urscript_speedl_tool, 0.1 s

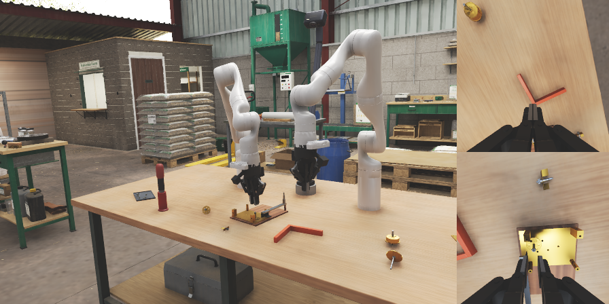R 81 439 1382, 6 100 2, -64 2 77, 15. L 251 346 1210, 0 100 0, -86 0 -51, 0. Camera 1297, -1 18 98, 100 5 0

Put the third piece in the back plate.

speedl(in_tool([-0.002, -0.006, -0.033, -0.07, -0.05, -0.01]), a=5) # right
rq_move(89) # right
speedl(in_tool([0.000, 0.000, 0.000, 0.00, 0.00, 0.00]), a=5) # left
rq_move(254) # left
